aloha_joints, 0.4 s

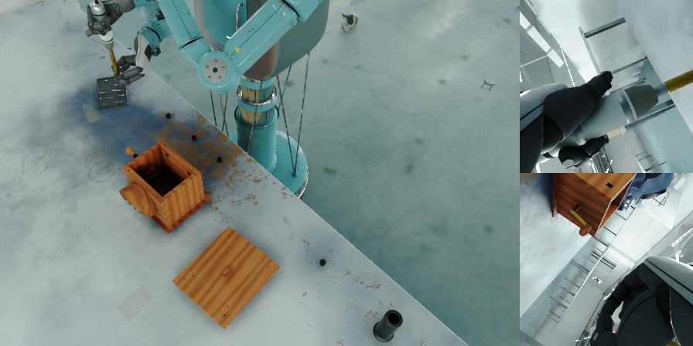R joints 26 33 -64 126 -36 -54 -15, 471 -74 225, 95 -26 -19, 27 96 1, 0, tips 18 40 105, 19 53 107, 7 44 68. L joints 62 -1 -68 114 -17 -102 -12, 498 -28 384, 78 51 -37, -57 82 -9, 0, tips 64 -97 78, 21 -30 75, 5 -29 62. Torso joints 346. Base. Camera 800 882 1042, -40 -43 -80, -74 67 1
[1.081, -0.020, -1.188, 1.989, -0.295, -1.785, -0.209, 0.00, 0.064, -0.097, 0.078, 0.021, -0.030, 0.075, 0.005, -0.029, 0.062, 0.458, 0.577, -1.114, 2.193, -0.629, -0.944, -0.254, 0.00, 0.018, 0.040, 0.105, 0.019, 0.053, 0.107, 0.007, 0.044, 0.068, 0.346, 0.000, 0.000, 0.000]

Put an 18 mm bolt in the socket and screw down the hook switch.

[1.080, -0.021, -1.185, 1.991, -0.291, -1.787, -0.211, 0.00, 0.064, -0.096, 0.079, 0.022, -0.031, 0.067, 0.005, -0.034, 0.058, 0.466, 0.558, -1.109, 2.179, -0.626, -0.960, -0.261, 0.00, 0.018, 0.041, 0.105, 0.019, 0.051, 0.106, 0.007, 0.044, 0.068, 0.346, 0.000, 0.000, 0.000]
